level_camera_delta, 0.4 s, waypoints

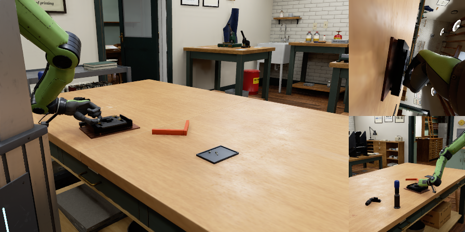R -289 344 1072, 86 45 -24, 31 -8 95, 0, tips 18 41 106, 19 54 107, 6 43 71, -10 41 63. Base. Camera 389, 0 29 96, 100 1 0

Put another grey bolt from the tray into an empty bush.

R500502500500500500500t500500500i500499500m500500500r500500500 B500500500
